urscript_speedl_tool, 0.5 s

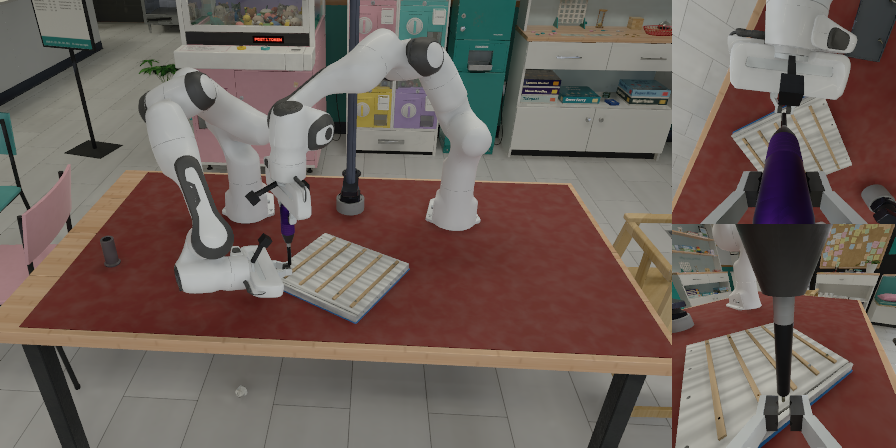R -135 864 1208, 92 16 36, 36 0 -93, 9. L -122 699 1213, -4 100 -2, -47 0 88, 35. Camera 973, 0 51 86, 100 0 0

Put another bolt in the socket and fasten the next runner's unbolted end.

speedl(in_tool([-0.003, -0.016, -0.068, 0.01, -0.08, -0.27]), a=5) # right
rq_move(255) # right
speedl(in_tool([-0.050, -0.009, 0.037, 0.00, 0.00, -0.05]), a=5) # left
rq_move(174) # left
